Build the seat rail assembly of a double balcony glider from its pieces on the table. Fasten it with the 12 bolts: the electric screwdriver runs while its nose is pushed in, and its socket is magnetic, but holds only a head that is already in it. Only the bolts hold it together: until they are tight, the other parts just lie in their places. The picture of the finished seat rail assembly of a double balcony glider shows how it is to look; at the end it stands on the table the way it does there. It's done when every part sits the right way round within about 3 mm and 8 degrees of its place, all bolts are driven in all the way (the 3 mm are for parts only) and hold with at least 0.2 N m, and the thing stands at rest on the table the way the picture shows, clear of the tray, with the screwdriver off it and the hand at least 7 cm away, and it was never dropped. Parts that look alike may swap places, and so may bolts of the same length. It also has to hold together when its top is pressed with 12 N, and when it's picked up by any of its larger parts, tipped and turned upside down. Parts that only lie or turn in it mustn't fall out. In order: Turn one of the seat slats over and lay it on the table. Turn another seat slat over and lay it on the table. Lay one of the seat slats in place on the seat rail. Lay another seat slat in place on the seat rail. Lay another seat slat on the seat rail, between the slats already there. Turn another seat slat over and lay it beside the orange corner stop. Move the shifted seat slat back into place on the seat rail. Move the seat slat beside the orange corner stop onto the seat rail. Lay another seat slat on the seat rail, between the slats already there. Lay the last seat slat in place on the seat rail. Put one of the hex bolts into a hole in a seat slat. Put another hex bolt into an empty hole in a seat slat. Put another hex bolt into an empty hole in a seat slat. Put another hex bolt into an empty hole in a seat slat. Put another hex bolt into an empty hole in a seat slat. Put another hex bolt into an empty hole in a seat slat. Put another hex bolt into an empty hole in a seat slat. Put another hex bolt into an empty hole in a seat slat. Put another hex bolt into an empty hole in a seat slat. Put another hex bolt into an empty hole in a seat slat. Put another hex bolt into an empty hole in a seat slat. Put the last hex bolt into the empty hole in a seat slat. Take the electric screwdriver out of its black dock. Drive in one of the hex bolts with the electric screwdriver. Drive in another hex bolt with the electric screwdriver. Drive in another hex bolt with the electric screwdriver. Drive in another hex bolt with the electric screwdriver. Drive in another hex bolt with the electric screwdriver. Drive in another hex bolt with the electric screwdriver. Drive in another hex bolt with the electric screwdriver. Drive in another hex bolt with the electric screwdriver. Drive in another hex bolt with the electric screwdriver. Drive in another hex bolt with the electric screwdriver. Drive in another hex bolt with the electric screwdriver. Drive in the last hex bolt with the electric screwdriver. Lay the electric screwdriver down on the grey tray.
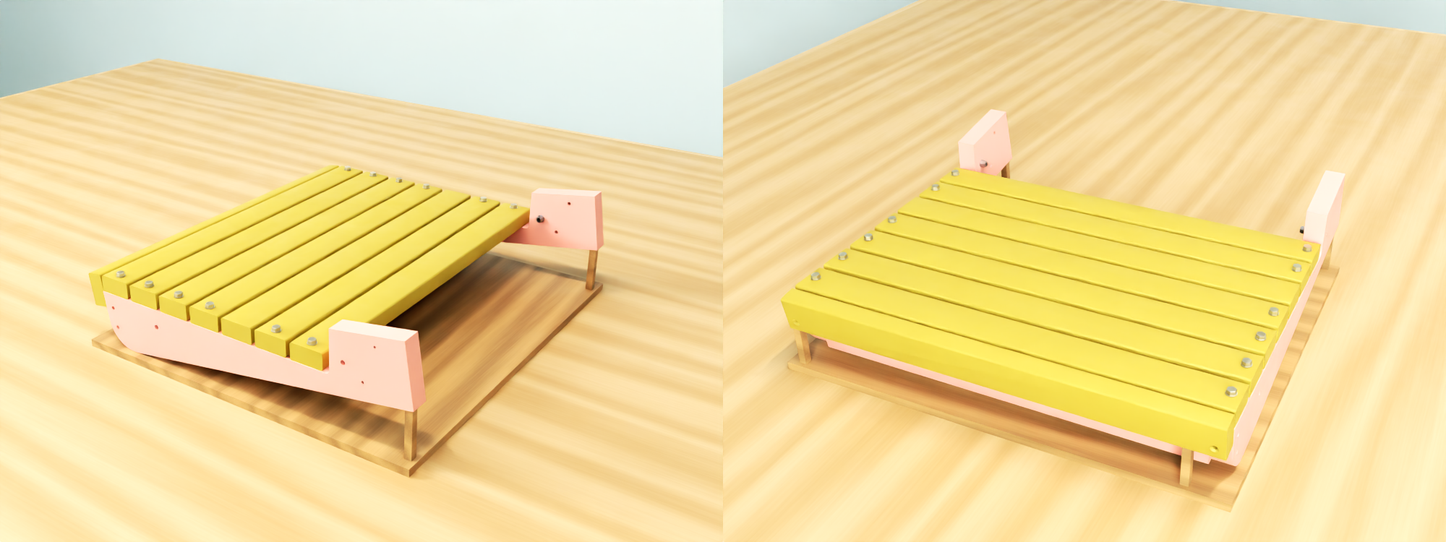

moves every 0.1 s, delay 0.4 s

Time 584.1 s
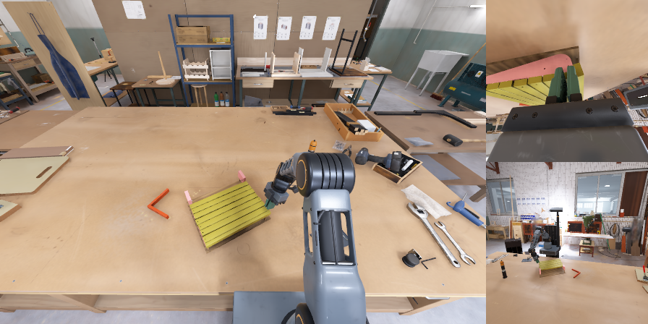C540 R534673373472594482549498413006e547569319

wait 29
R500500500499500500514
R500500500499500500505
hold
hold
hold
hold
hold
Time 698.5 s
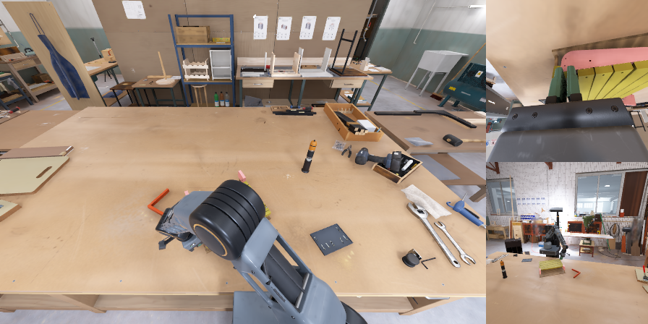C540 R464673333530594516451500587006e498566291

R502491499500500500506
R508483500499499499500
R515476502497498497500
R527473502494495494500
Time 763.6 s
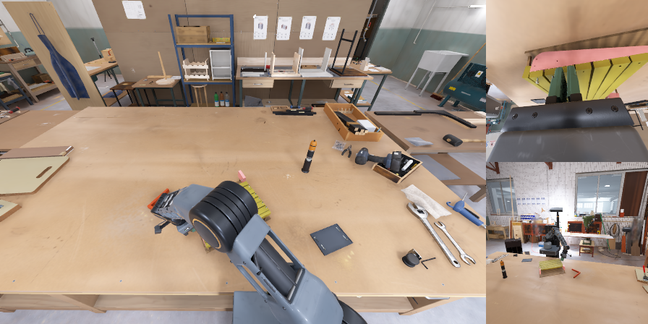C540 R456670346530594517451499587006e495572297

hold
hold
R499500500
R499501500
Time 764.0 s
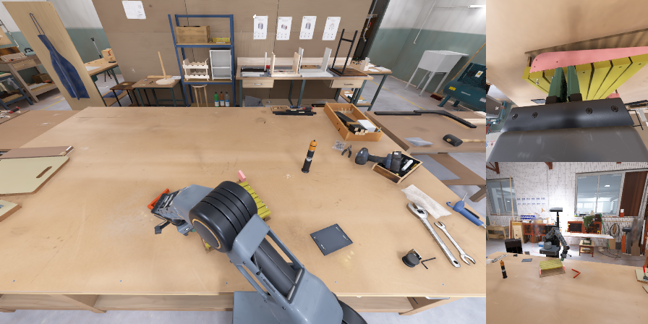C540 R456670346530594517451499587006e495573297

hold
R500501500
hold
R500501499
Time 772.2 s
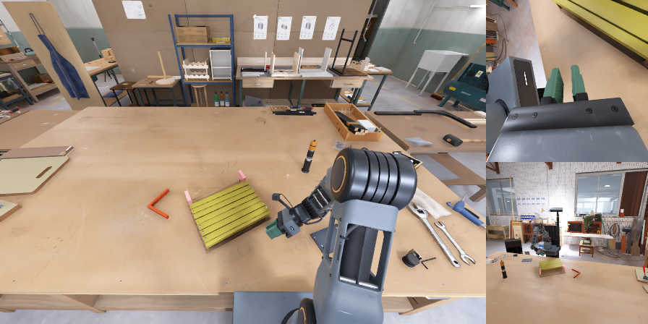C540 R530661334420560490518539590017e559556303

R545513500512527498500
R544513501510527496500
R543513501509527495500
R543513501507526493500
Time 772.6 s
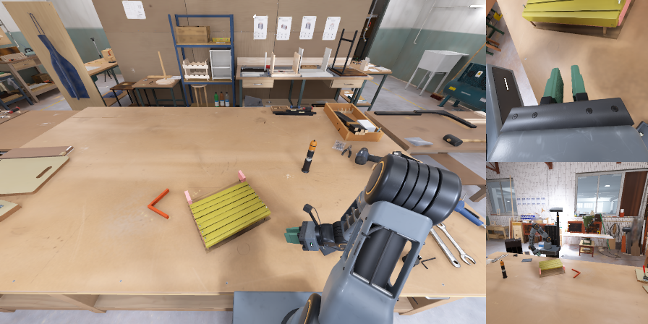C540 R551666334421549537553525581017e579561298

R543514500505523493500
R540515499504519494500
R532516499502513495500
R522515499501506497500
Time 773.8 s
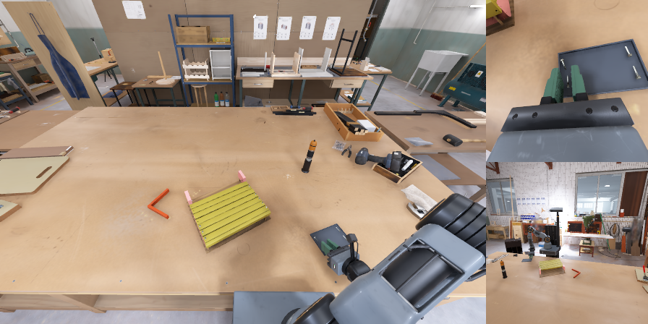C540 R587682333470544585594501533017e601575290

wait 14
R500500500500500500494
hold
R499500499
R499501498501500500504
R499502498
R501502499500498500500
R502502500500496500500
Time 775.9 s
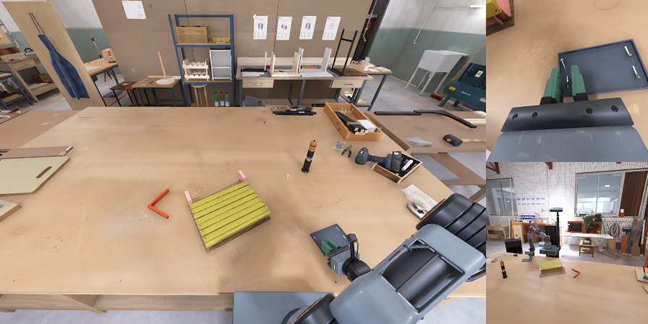C540 R587681333470544585594501533014e601575290

R502501501500493500500
R501500501500491500500
R502499501500491500500
R502499500500492500500
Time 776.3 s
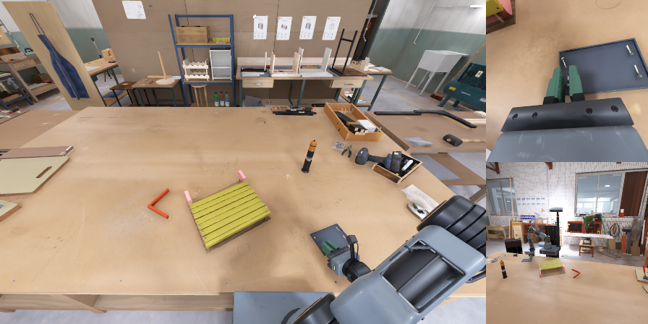C540 R587682333468543584594501535011e602576290

R501498501500495500500
R499497501500498500506
R499498501
R501499502
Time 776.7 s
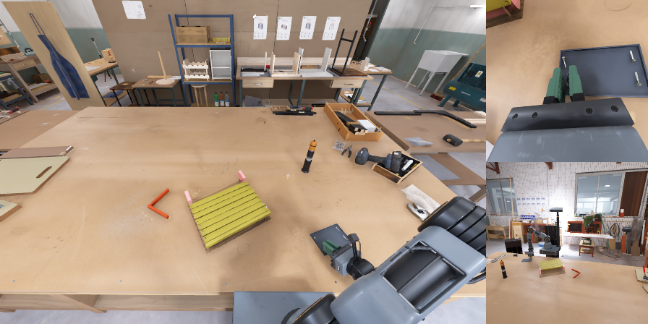C540 R588682333458543580589500546011e603576290

hold
hold
hold
hold
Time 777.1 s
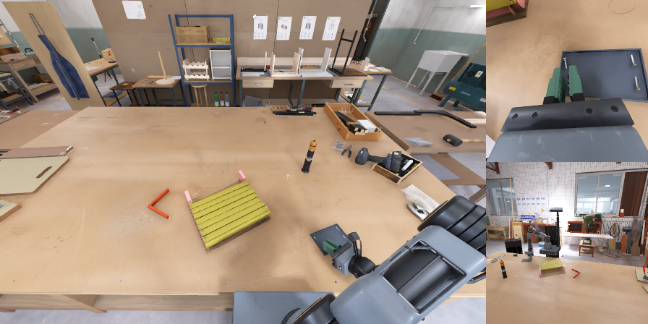C540 R588681333456543578587500549014e602575290

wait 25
R500500500500500500496
R500500500500499500500
R499501499
R498502499499499500506
R498502500
R499503500
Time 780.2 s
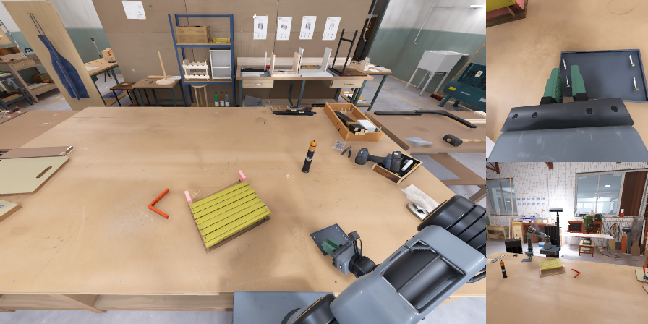C540 R588681334455543578587500550017e602575290

R500504500
R500504500
R500503500
R500502500
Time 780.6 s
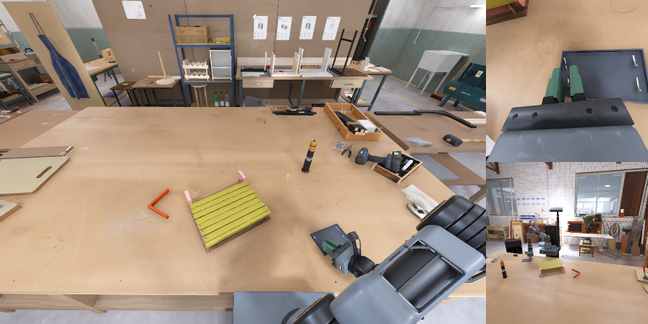C540 R588682333454544577586501550013e602576290

hold
hold
hold
hold
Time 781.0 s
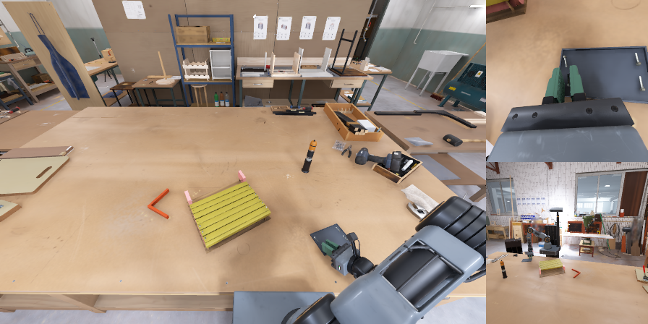C540 R588684333455544578586501550013e603577291

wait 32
R500501500500500500487
hold
hold
hold
hold
hold
R499499501
R499496501
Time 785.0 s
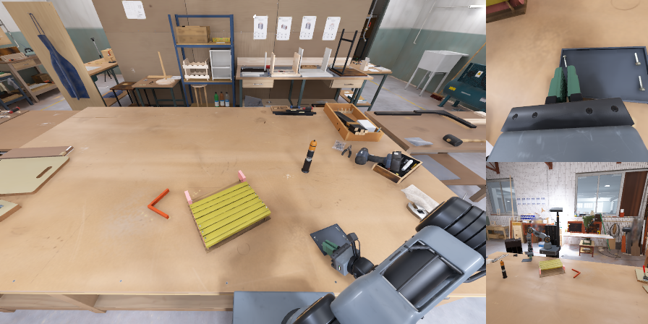C540 R588684333455544578586500550006e603577291

R499491500
R498486500500499500500
R491485501499496501500
R480486501498491502500
R470487502496484504500
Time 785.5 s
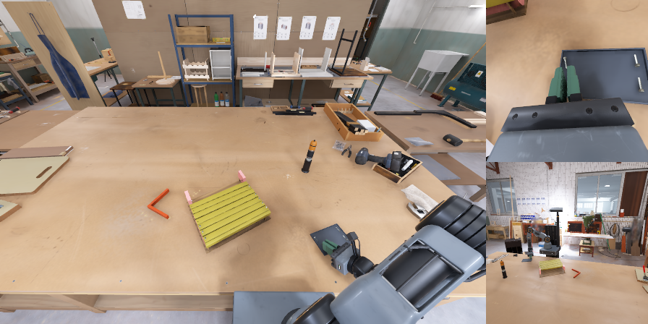C540 R587682333455544578586501550006e602575290

R464488502493478504500
R460490502491475503500
R457492501490474502500
R457493501489474501500
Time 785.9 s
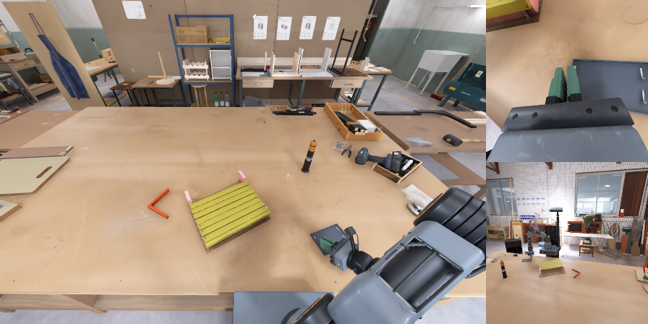C540 R579675334443545569579505561006e596569292

R458494502489474499500
R458493502489474496500
R457492502488475494500
R457492502488476491500
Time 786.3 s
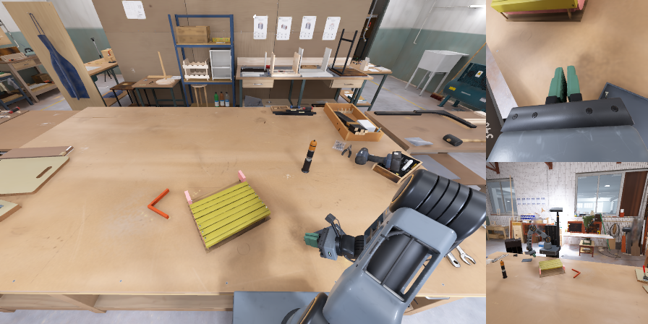C540 R561672335422551535550518585006e584565300

R456493503490476489500
R456493503491476487500
R456493503492477485500
R456493504494478483500
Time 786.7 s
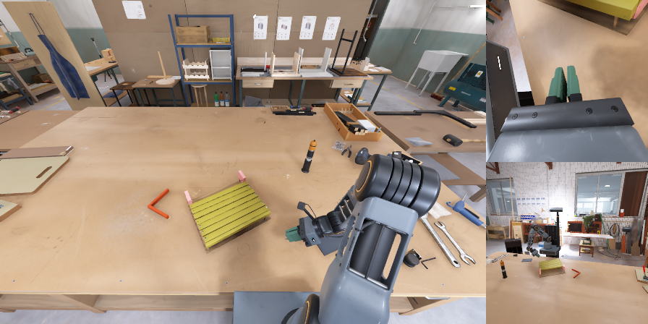C540 R543669335421561494518532593006e567561306

R455494505497479482500
R455494507500480481500
R456494507502481481500
R456494507505483481500
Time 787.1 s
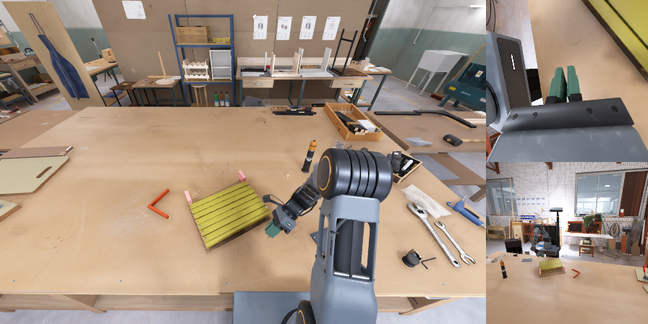C540 R524666337445574462494542591006e548559309

R457495508508484481500
R458496509510485482500
R457497510513485484500
R456497510515486486500
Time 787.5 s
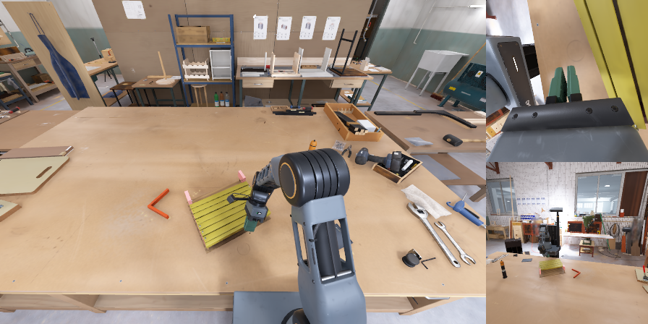C540 R507663340477585453481544588006e535559308

R456497510518487487500
R456497511520488490500
R456497512521488492500
R457499512519490495500
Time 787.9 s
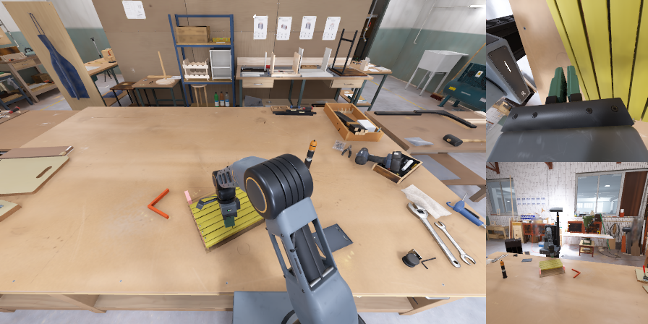C540 R486661345514594470470533589006e515563304

R459501511517491497500
R465505509513493499500
R474509507508496500500
R484510505
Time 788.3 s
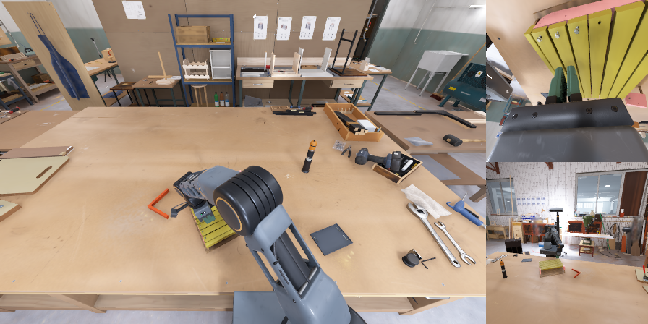C540 R469660349529596499459514590006e506566300

R494508502501500500500
R499505500
R501503500
hold
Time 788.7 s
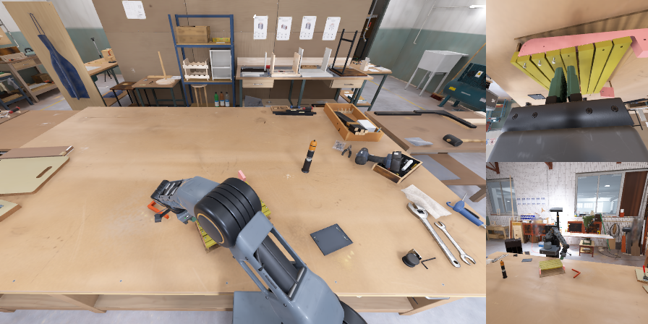C540 R455663353530594517452500587006e496574299

hold
hold
hold
hold
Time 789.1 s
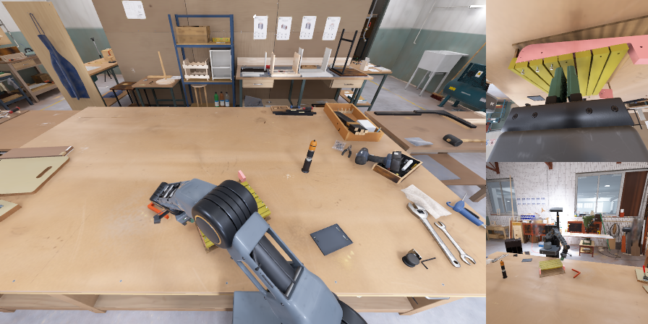C540 R454665353530594517452500588006e495574299

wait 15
R499501500
R498503499
R498504498
R498504498
R498505498
R497505499
R498505499
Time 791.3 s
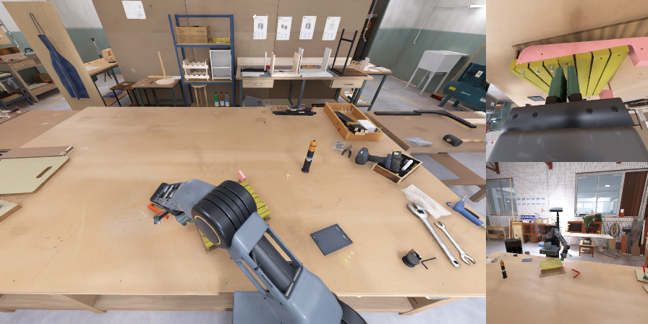C540 R454666353530594517452500588006e495575299

R499505499
R499504500
R500503500
hold
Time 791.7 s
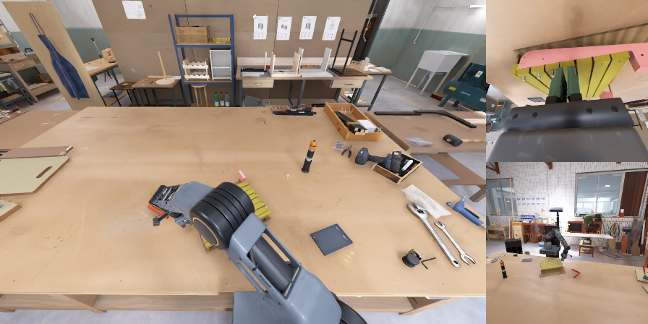C540 R453668352530594517452500588006e494576300

R501501500
R500500501
R500501501
hold
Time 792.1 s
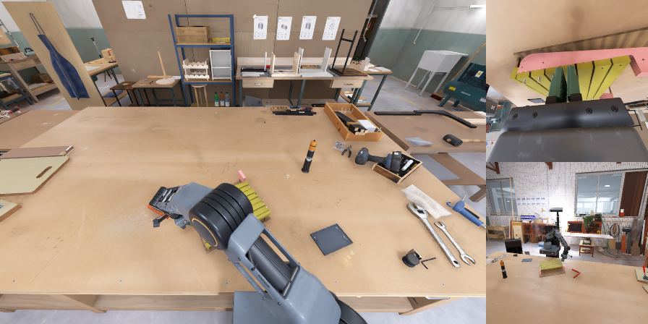C540 R453670352530594517452500588006e493577300

hold
hold
R500501500
hold
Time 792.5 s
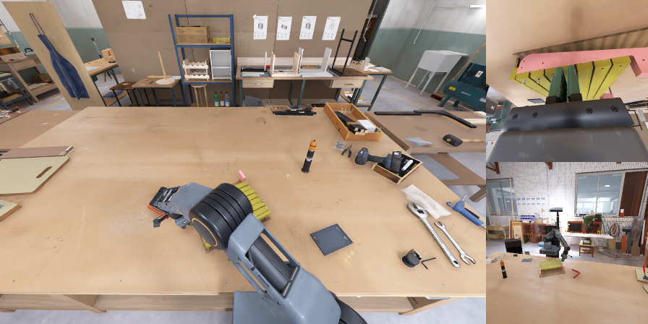C540 R453670352530594517452500588006e493577300

R500501500
R500501499
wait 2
R500501500
hold
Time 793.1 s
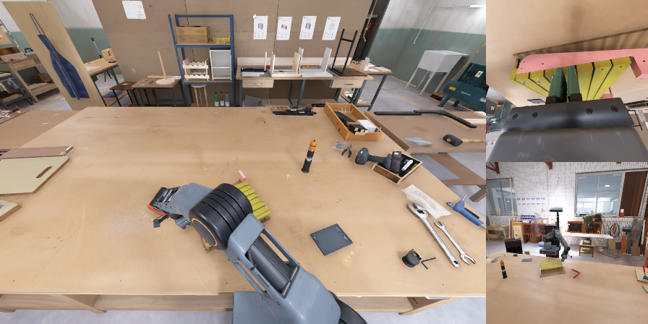C540 R452670352530594517452500588006e493578300

R500502500
R500503501
R500504501
R500504501
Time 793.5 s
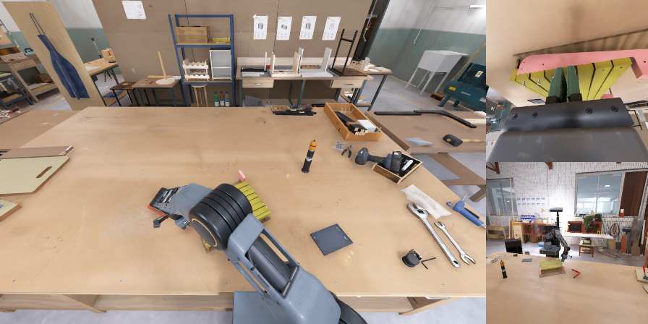C540 R452671352530594517452500588006e493578300

R500503500
hold
hold
hold
